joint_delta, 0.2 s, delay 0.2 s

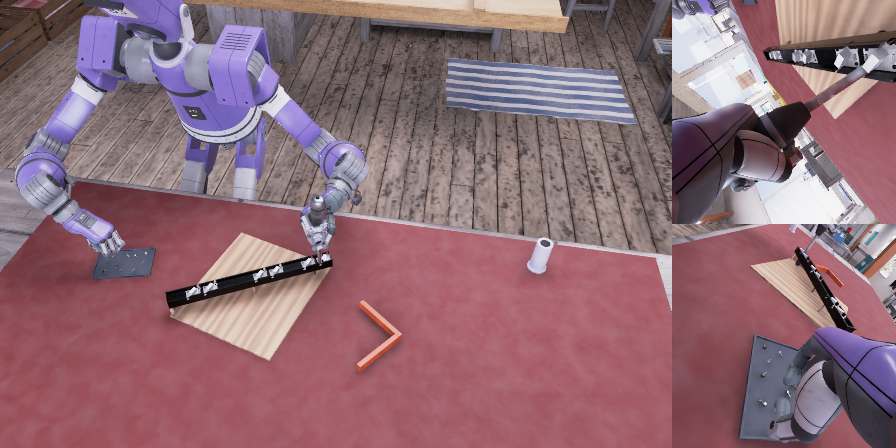R joints 73 32 -41 97 76 -82 -43, 494 -78 40, -1 -2 -100, 7 100 -2, 9, tips 17 29 107, 18 62 108, 7 44 74, -10 40 66. L joints 21 37 45 107 86 -60 -132, 494 497 176, 91 36 -19, -33 93 17, 0, tips 37 -65 102, 20 -35 72, 6 -34 71, -9 -30 67. Torso joints 355. Base. Camera 1317 710 1082, -70 -15 -70, -21 98 -1

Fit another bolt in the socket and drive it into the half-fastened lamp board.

R500501500501500500500491t502517491i504481489m500500497r500500497 L500503500501499498505500t498493496i502492482m500492485r500488483
